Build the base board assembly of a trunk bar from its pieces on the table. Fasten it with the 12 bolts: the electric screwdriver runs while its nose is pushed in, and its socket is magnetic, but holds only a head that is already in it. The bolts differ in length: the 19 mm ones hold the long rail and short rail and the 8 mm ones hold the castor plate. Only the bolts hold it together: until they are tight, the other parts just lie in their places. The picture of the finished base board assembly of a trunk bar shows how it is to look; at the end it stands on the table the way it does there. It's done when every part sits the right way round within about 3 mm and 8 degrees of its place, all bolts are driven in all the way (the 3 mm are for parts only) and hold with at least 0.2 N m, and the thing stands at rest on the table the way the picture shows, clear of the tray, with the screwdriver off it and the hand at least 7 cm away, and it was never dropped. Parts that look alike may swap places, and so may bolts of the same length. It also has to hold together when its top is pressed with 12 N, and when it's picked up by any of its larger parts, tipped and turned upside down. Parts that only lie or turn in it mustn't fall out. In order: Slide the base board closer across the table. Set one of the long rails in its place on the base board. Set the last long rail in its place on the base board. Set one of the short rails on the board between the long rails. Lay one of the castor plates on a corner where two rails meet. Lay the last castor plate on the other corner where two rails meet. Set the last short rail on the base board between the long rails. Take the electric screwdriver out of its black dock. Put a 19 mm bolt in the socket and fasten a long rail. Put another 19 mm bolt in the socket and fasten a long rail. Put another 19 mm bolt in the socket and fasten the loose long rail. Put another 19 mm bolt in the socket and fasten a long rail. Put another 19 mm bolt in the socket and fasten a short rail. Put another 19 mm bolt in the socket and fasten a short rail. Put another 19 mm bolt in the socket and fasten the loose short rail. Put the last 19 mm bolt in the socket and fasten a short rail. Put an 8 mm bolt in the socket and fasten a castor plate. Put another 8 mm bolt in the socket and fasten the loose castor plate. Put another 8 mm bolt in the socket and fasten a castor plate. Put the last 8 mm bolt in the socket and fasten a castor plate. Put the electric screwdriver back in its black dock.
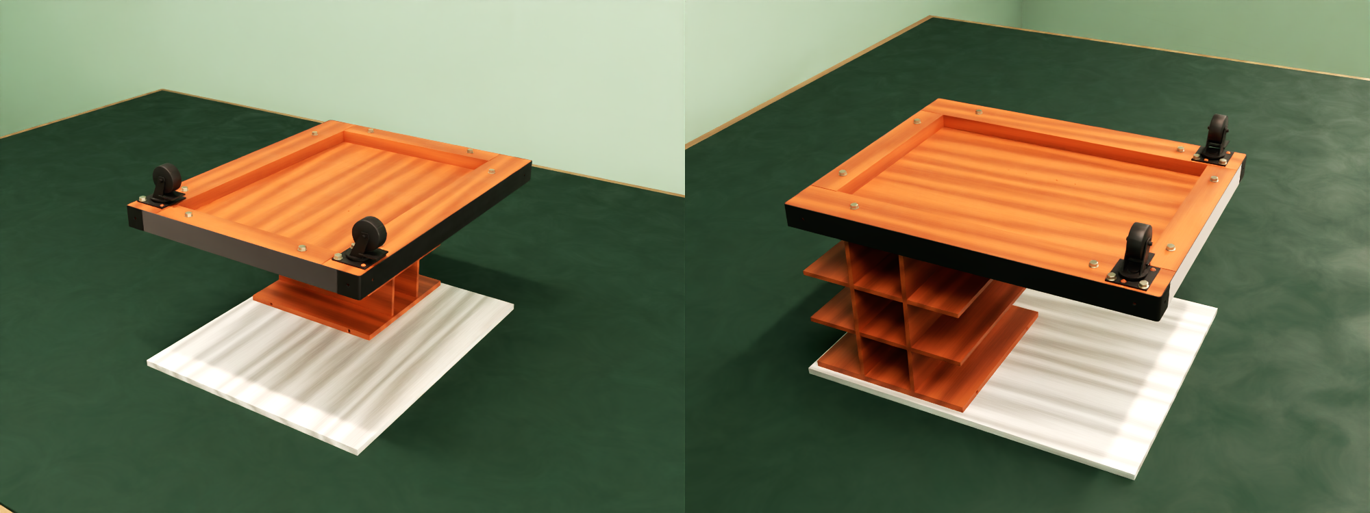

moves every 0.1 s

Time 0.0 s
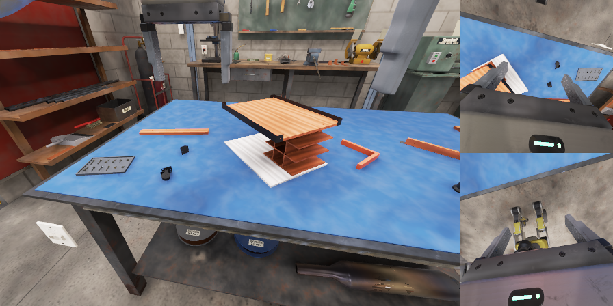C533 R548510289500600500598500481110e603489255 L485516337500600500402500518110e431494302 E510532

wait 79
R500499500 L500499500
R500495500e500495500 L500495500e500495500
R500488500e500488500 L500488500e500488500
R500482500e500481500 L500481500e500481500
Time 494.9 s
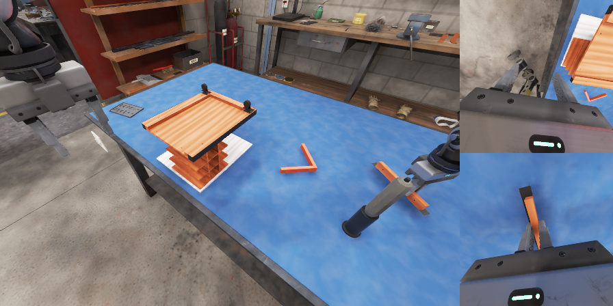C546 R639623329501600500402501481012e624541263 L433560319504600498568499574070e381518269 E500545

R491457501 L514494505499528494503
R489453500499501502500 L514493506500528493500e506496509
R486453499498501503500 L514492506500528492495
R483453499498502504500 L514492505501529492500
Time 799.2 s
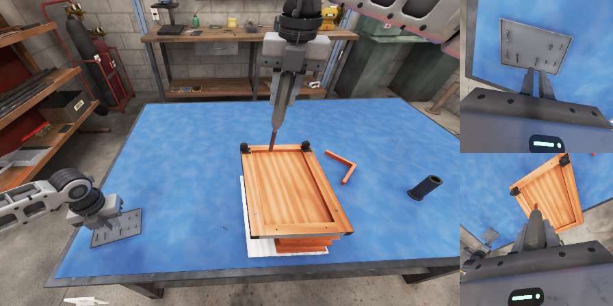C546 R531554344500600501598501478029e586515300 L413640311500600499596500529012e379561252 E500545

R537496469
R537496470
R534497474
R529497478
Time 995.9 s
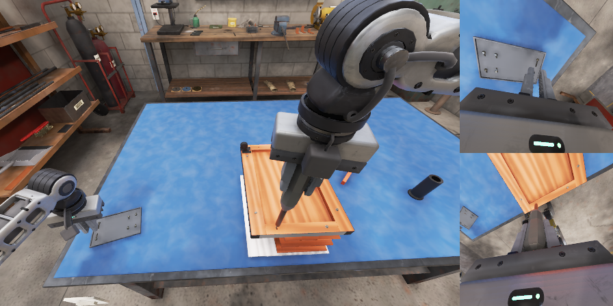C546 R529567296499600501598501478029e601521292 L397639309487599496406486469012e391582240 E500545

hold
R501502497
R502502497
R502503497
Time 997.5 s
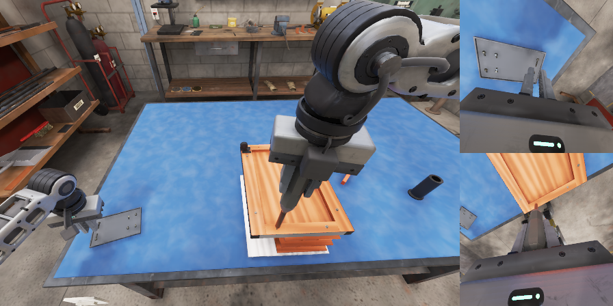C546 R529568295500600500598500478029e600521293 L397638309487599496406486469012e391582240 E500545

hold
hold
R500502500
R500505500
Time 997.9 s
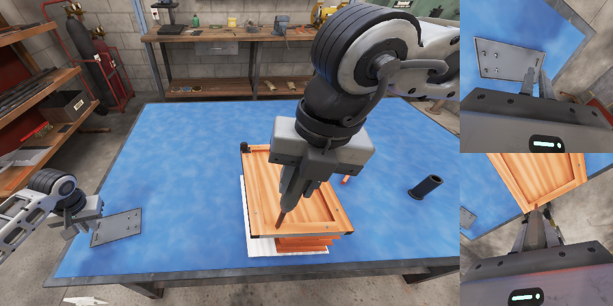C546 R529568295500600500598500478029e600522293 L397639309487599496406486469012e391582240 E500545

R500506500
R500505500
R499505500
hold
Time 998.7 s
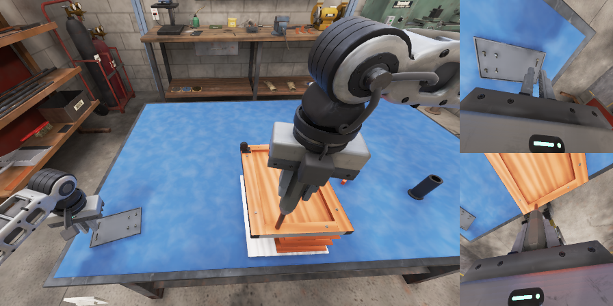C546 R529570296500600500598500478029e600523293 L397639309487599496406486469012e391582240 E500545

hold
R500505500
hold
hold
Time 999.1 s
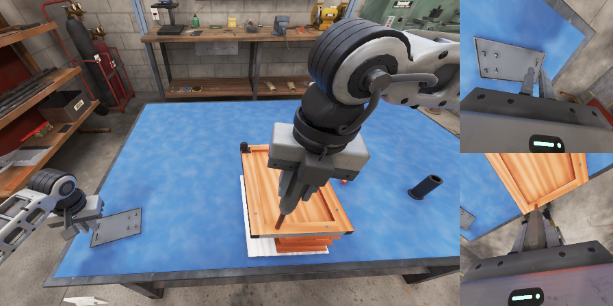C546 R529571296500600500598500478029e601523293 L397639309487599496406486469012e391582240 E500545

hold
hold
Re498524504
hold
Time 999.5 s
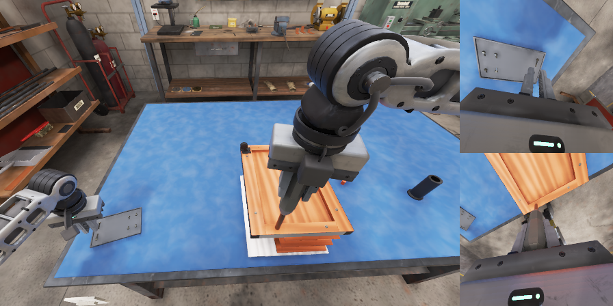C546 R529571296500600500598500478029e600527294 L397639309487599496406486469012e391582241 E500545

R500505501
hold
hold
R500505500
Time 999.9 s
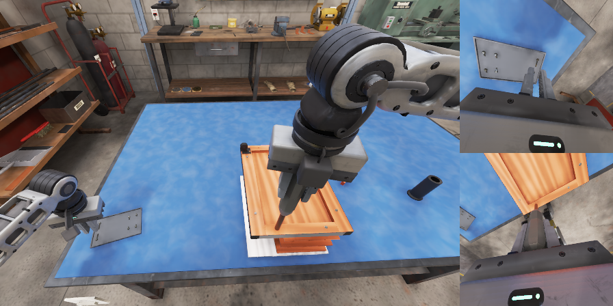C546 R529572296500600500598500478029e600530294 L397639309487599496406486469012e391582240 E500545

hold
hold
hold
hold
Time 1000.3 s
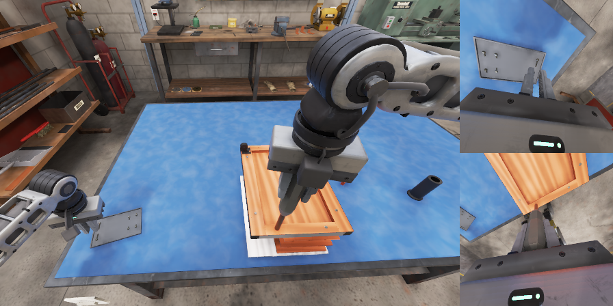C546 R529572296500600500598500478029e600530294 L397639309487599496406486469012e391582240 E500545

hold
hold
hold
hold
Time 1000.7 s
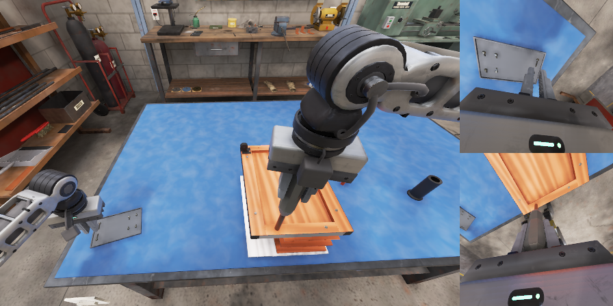C546 R529572296500600500598500478029e600530294 L397639309487599496406486469012e391582240 E500545

R499505501
hold
hold
R500504500
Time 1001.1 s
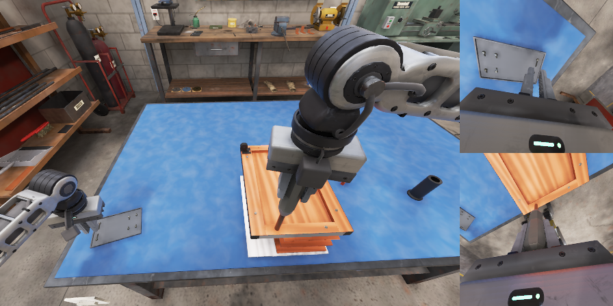C546 R529572296500600500598500478029e600530294 L397639309487599496406486469012e391582240 E500545

hold
R500505500
hold
hold
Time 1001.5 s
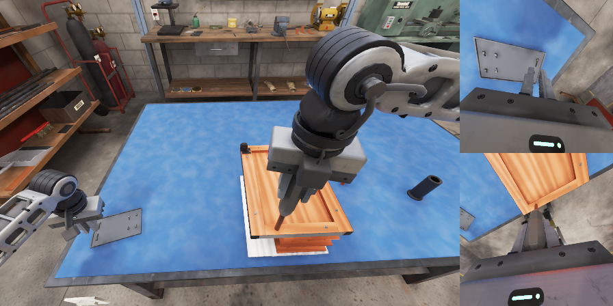C546 R529572296500600500598500478029e600530294 L397639309487599496406486469012e391582240 E500545

hold
hold
hold
hold
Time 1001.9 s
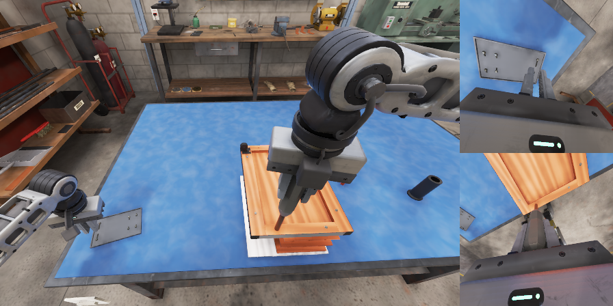C546 R529572296500600500598500478029e600530294 L397639309487599496406486469012e391582240 E500545

R500505500
hold
hold
hold
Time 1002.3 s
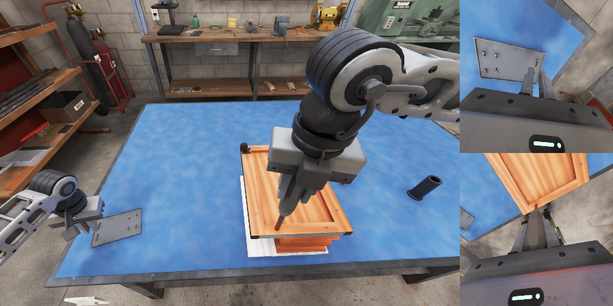C546 R529573296500600500598500478029e600530294 L397639309487599496406486469012e391582240 E500545

hold
hold
hold
hold
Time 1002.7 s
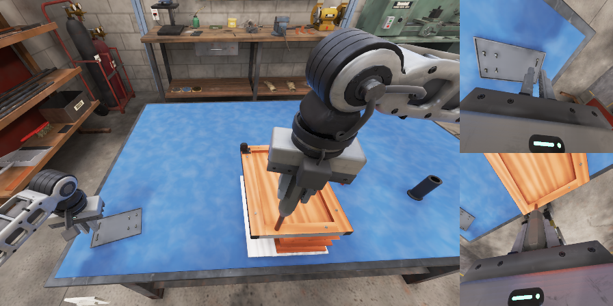C546 R529573296500600500598500478029e600530294 L397639309487599496406486469012e391582240 E500545

hold
R499505501
hold
hold
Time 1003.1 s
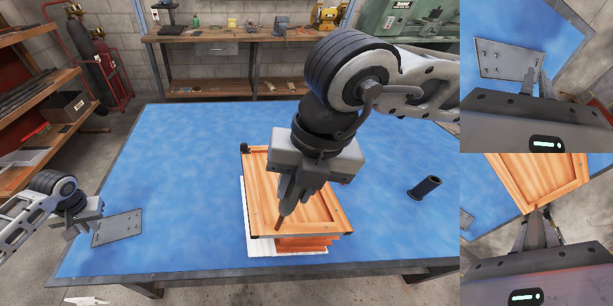C546 R529573296500600500598500478029e600530294 L397639309487599496406486469012e391582240 E500545

R500505500
hold
hold
hold
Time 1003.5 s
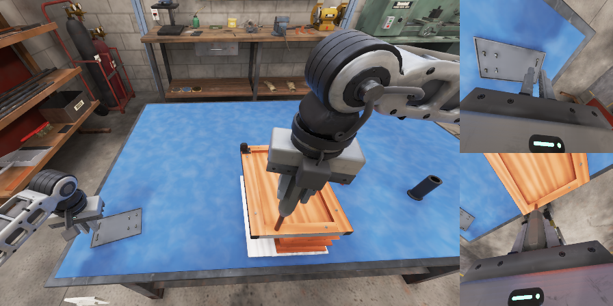C546 R529573296500600500598500478029e600530294 L397639309487599496406486469012e391582240 E500545

hold
hold
hold
hold
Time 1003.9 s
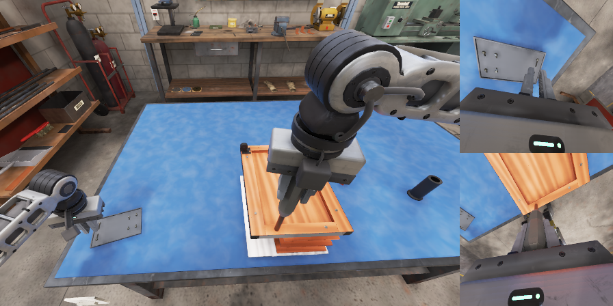C546 R529573296500600500598500479029e600530294 L397639309487599496406486469012e391582240 E500545

R500505501
hold
hold
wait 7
L499505501
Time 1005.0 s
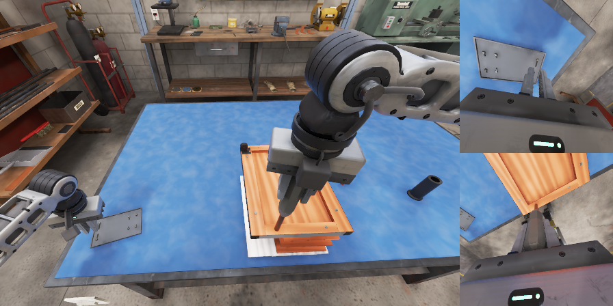C546 R529573296500600500598500478029e600530294 L397639309487599496406486469012e391582240 E500545

L499512501500502500500
L498517500500503500500
L498518500
L498515500500502501500
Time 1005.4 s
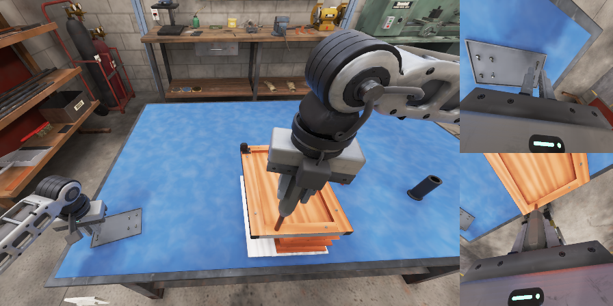C546 R529573296500600500598500478029e600530294 L396645309487599496405486472012e392584240 E500545

L498511501
L499509501500500500500
L499508501
L499507501
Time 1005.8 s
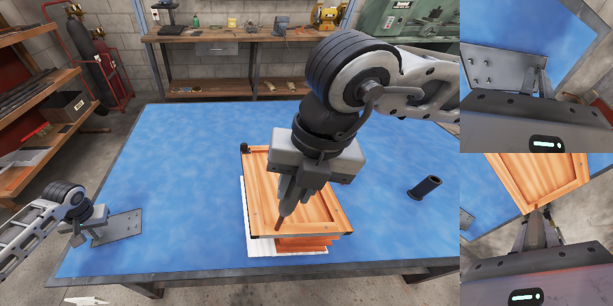C546 R529573296500600500598500478029e600530294 L396650309486599496405486472012e393585241 E500545

L500505501
hold
L500501500
hold
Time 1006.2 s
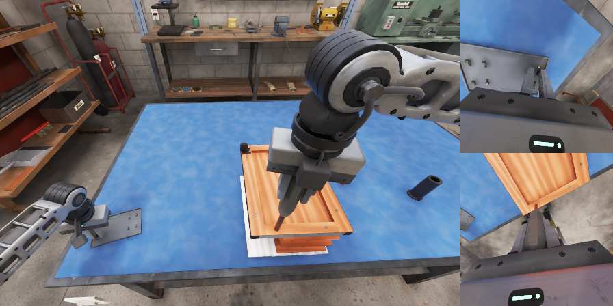C546 R529573296500600500598500478029e600530294 L396651309486599496405486472012e394585241 E500545

hold
hold
hold
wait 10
L500501500500500500495
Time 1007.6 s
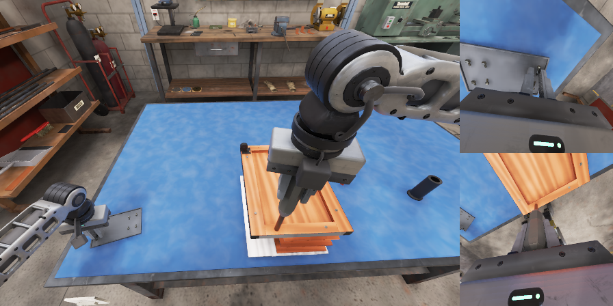C546 R529573296500600500598500478029e600530294 L396651309487599496405486472012e394585241 E500545

hold
hold
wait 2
L500500501
L501499501
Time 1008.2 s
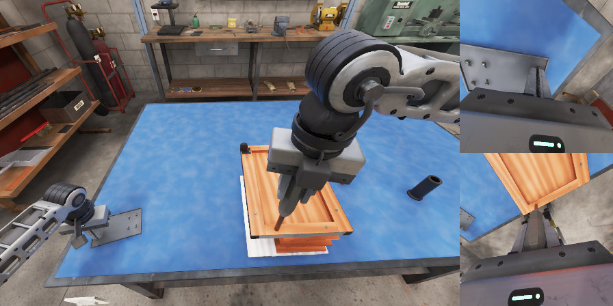C546 R529573296500600500598500478029e600530294 L396651309487599496405486472004e394585241 E500545

hold
hold
L500501501501500495500
L500503501503500488500
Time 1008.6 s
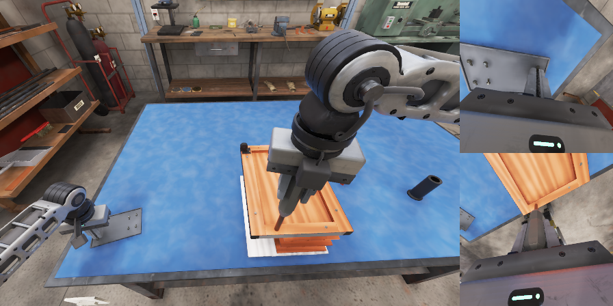C546 R529573296500600500598500478029e600530294 L396651309487599497405487472004e393585240 E500545

L500503501503500488500
L500503500502500494500
hold
R500506500
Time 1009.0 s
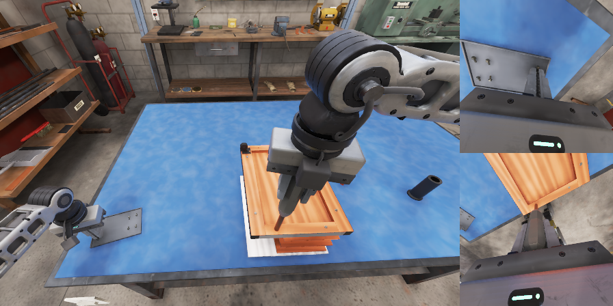C546 R529573296500600500598500478029e600530294 L396651310500600500404500472004e393584238 E500545

hold
hold
hold
hold
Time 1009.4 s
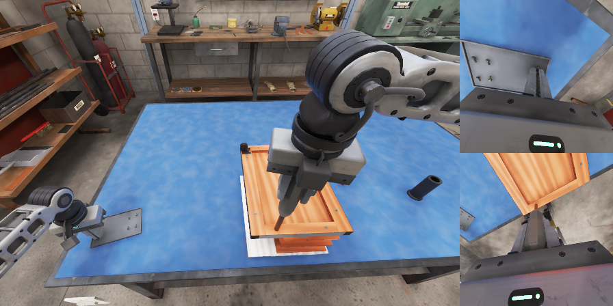C546 R529573296500600500598500478029e600530294 L396651310500600500404500472004e393584238 E500545

hold
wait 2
L500502500500500500497
hold
hold
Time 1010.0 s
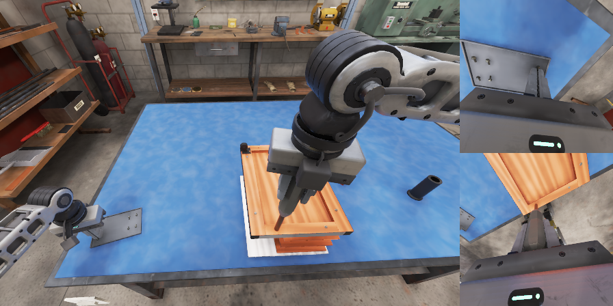C546 R529573296500600500598500478029e600530294 L396651310500600500404500472002e393584238 E500545

hold
hold
L500502500499500500504
hold
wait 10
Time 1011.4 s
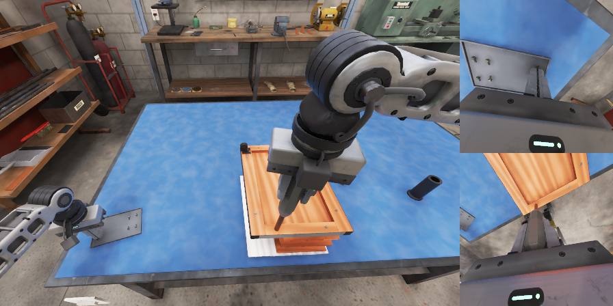C546 R529573296500600500598500478029e600530294 L396651310500600500404500472002e393584239 E500545

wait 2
L500500500
L501493500
L504484501500499499500
L511476502500496495500
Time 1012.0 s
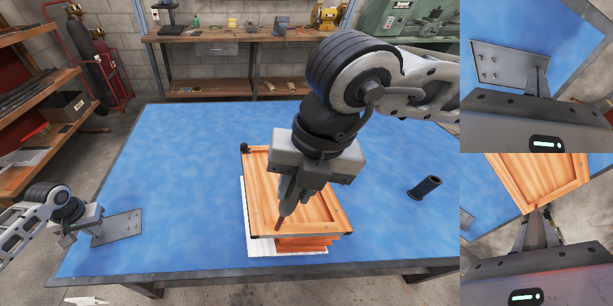C546 R529573296500600500598500478029e600530294 L397647310502600500404502471002e392584238 E500545

L521474503499492491500
L535482505498486484500
L548492507497482479500
L554498508495480477500
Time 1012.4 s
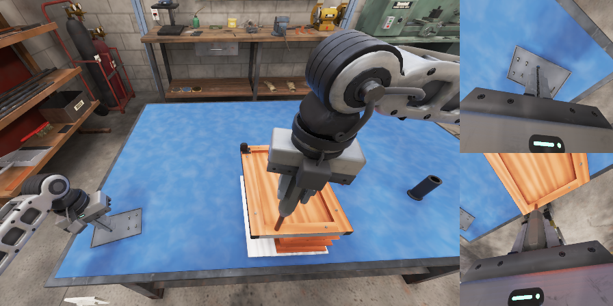C546 R529573296500600500598500478029e600530294 L411641311522598500413519454002e395587239 E500545

L555499508493481476500
L554498508492481476500
L554497508490482476500
L555496508488483476500
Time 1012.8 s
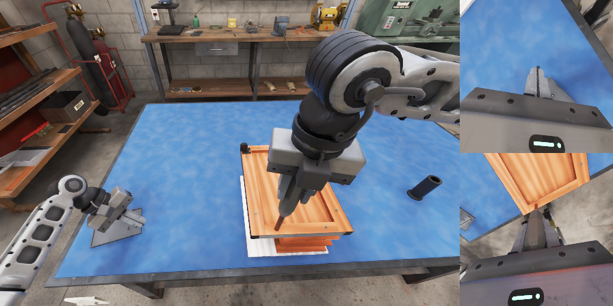C546 R529573296500600500598500478029e600530294 L437639315558581499444539427002e407595243 E500545

L555495508487484476500
L555494508486485477500
L553494509485486477500
L551495509483488476500
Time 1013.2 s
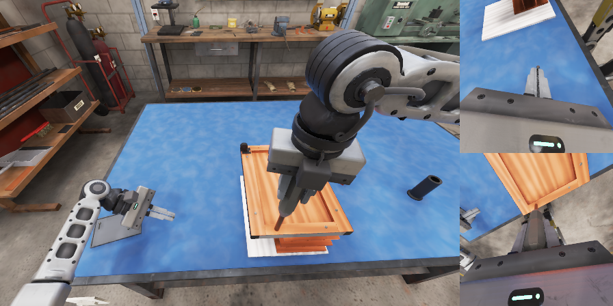C546 R529573296500600500598500478029e600530294 L460637318583556499475535410002e420601246 E500545

L549495509482489476500
L548496508482491477500
L545496508482493478500
L541497506483495480500
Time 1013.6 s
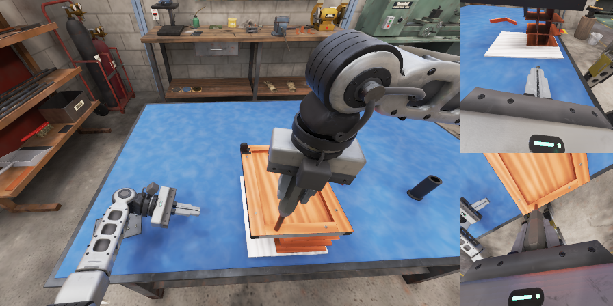C546 R529573296500600500598500478029e600530294 L478635321596529499494516402002e433603252 E500545

L535497504486496483500
L525498503490498488500
L516499503494499493500
L507500502497499497500
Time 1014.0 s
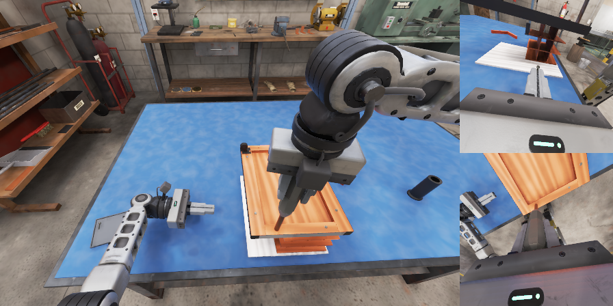C546 R529573296500600500598500478029e600530294 L490634322600509499499500400002e441603255 E500545

L502500501
hold
hold
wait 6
R499504501
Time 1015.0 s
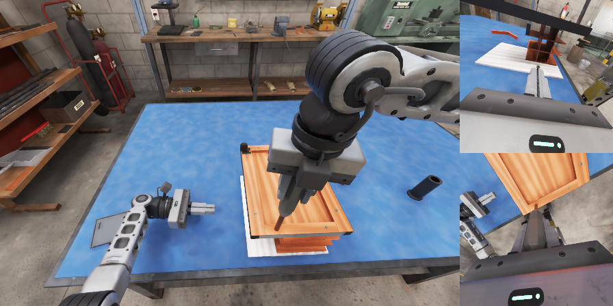C546 R529573296500600500598500478029e600530294 L490634322600509500500500400002e441603255 E500545

R499499500
R499491500
R500483499
R499475500
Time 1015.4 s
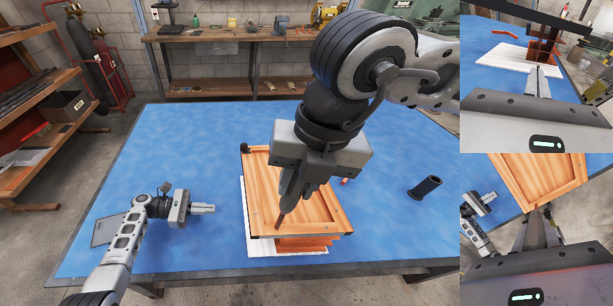C546 R529568295499600500598501478029e600528294 L490634322600509500500500400002e441603255 E500545

R497468502e495472500
R490465506e489467502
R478475514
R466488521
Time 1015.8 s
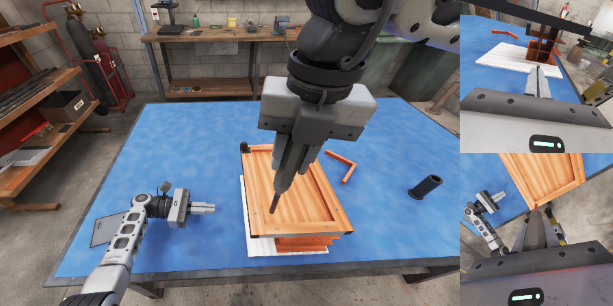C546 R522556300499600500598501478029e594517296 L490633322600509500500500400002e441603255 E500545

R460496526
R458498528
R458498528
R459499527e459494511
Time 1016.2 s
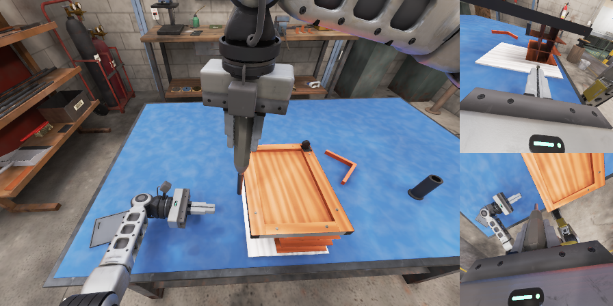C546 R507555310500600500598500478029e577516303 L490633322600509500500500400002e441603255 E500545

R460502526
R461508524
R470522518
R481535512
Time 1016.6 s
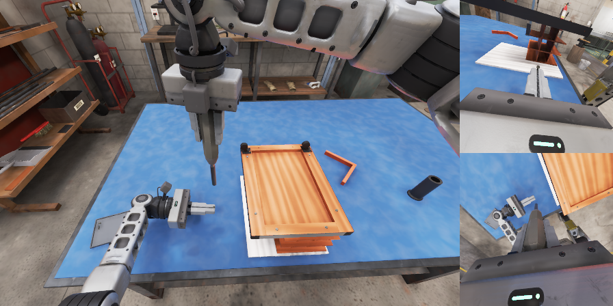C546 R491560320500600500598500478029e561517306 L490634322600509500500500400002e441603255 E500545

R491545506
R496548502
R498544499
R499536500
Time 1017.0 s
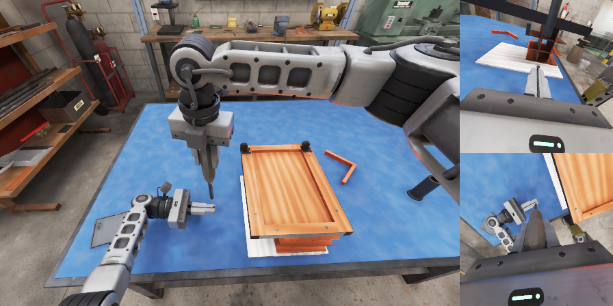C546 R488581321499600500598501478029e559527308 L490634322600509500500500400002e441603255 E500545

R500526500
R501517500
R501508500
hold
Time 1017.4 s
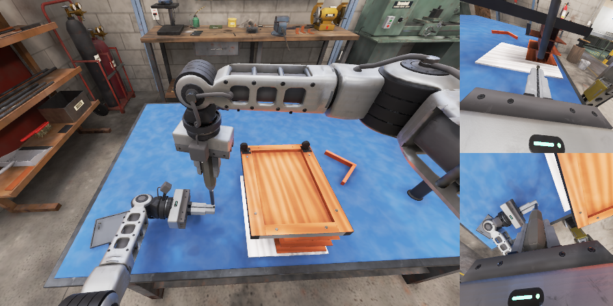C546 R488588321499600500598501478029e560531308 L490634322600509500500500400002e441603255 E500545

hold
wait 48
R500500499
R501505500
R501510500
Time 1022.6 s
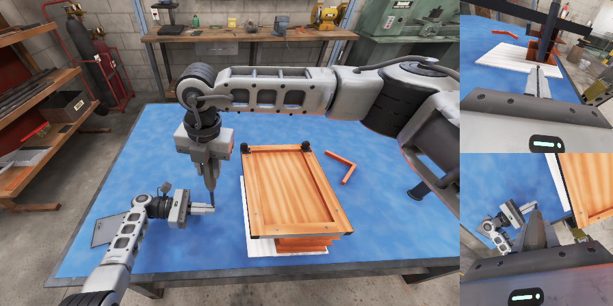C546 R489589321499600500598501478029e560532308 L490634322600509500500500400002e441603255 E500545

R501510500
R501508499
R501507499
R500507499
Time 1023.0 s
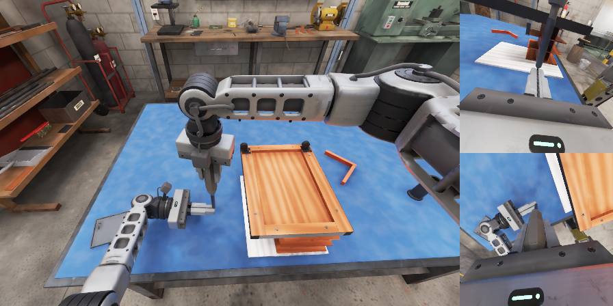C546 R489593321499600500598501478029e560534308 L490634322600510500500500400002e441603255 E500545

R500507500
R500508500
R500508500
R500508500
